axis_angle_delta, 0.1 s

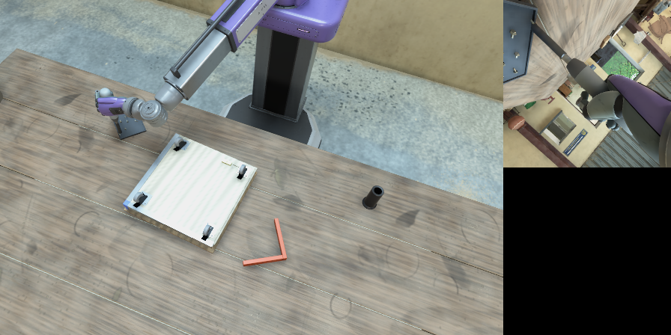R 612 -431 161, -65 -76 -5, 76 -63 -18, 0, tips 36 65 102, 19 33 74, 6 29 74, -9 26 69, -20 27 71. Base. Camera 1275 283 1107, -51 -14 -85, -35 94 5

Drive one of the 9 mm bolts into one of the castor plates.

position: 0.1 0.0 0.2; rotation: 0.77 -0.64 0.00 0.3; gripper: 0.0; thumb: -0.1 0.2 -0.1; index: 0.0 -0.1 -0.1; middle: 0.0 0.0 0.1; ring: 0.0 0.3 -1.6; little: 0.2 -0.1 -2.3
